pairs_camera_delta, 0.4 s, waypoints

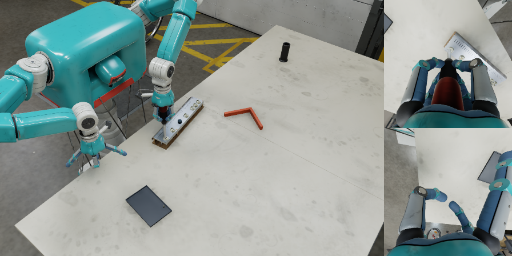R -329 117 1240, 0 71 70, 26 68 -68, 10, tips 0 -12 111, 96 0 108, 0 12 111, -96 0 109. L -108 -44 1368, -2 74 67, -78 -43 45, 22, tips 0 19 121, 18 0 122, 0 -17 122, -18 0 121. Base. Camera 1091, 0 -71 -70

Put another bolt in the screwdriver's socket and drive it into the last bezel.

R: position x=+0 y=+0 z=-1 grip=-1 thumb thumb_x=+0 thumb_y=+0 thumb_z=+0 index index_x=+0 index_y=+0 index_z=+0 middle middle_x=+0 middle_y=+0 middle_z=+0 ring ring_x=+0 ring_y=+0 ring_z=+0 | L: position x=-2 y=+3 z=+3 grip=-14 thumb thumb_x=-1 thumb_y=-21 thumb_z=-13 index index_x=-31 index_y=+2 index_z=-22 middle middle_x=-4 middle_y=+31 middle_z=-23 ring ring_x=+33 ring_y=+2 ring_z=-24 | base forward=-1 left=+0 turn_left=+0.0
